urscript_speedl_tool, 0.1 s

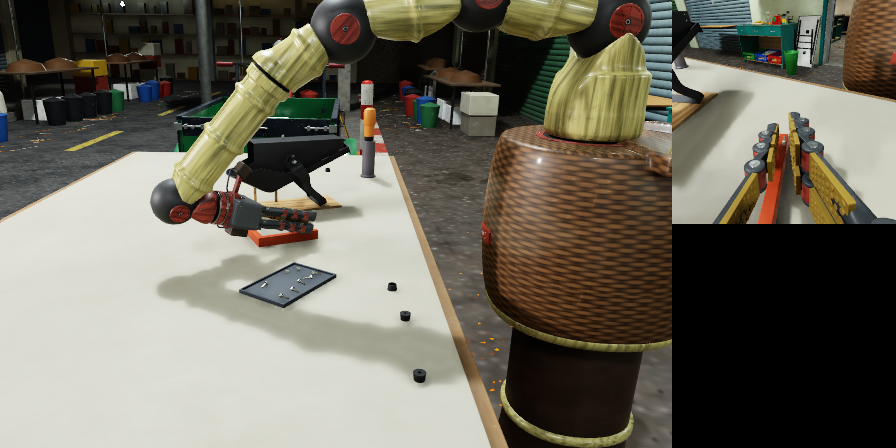R -64 354 1091, 79 29 54, 56 0 -83, 12. Base. Camera 400, 0 31 95, 100 -1 0

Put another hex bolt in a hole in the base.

speedl(in_tool([-0.004, 0.001, 0.002, -0.01, 0.07, 0.00]), a=5)
rq_move(232)
set_base([0.000, 0.000, 0.00])
